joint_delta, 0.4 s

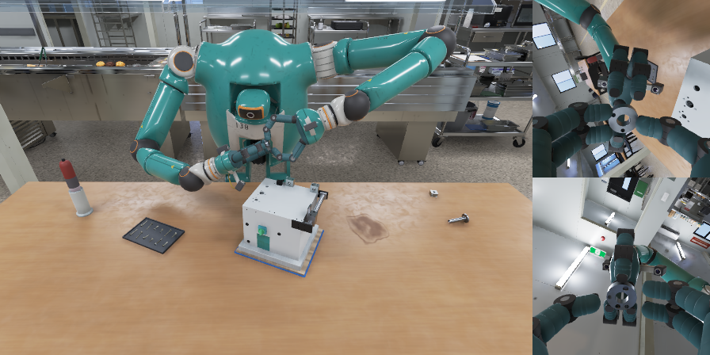R joints 38 33 -36 102 -20 44 -42, 407 42 271, 0 89 45, -90 19 -39, 39, tips 0 -29 129, 12 28 131, -12 27 131. L joints 106 81 -100 124 -8 21 70, 407 41 271, 6 -90 -42, 34 42 -84, 21, tips 0 22 130, 12 -16 131, -12 -16 131. Torso joints 456. Base. Camera 1094 40 607, -84 0 -54, 0 100 0

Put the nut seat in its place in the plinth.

R481539510509502521507500t500500501m500500500 L597485421488420517571485t500494497i500505498m500503499
